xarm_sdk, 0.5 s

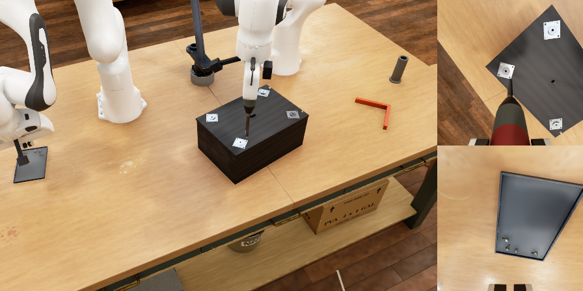R 208 -700 100, -31 13 -94, -8 -99 -11, 6. L 528 -81 341, -1 -2 -100, -86 50 0, 35. Camera 1279 -528 998, -64 30 -71, 43 91 0
right.set_servo_cartesian([208.3, -699.6, 99.9, -173.3, 18.7, -2.5])
right.set_gripper_position(65)
left.set_servo_cartesian([527.5, -80.5, 341.1, -180.0, -1.6, -120.2])
left.set_gripper_position(377)

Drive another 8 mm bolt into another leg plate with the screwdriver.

right.set_servo_cartesian([151.7, -696.9, 63.1, -179.8, 20.9, -9.8])
right.set_gripper_position(86)
left.set_servo_cartesian([527.5, -80.4, 342.1, -180.0, -1.5, -120.2])
left.set_gripper_position(3)
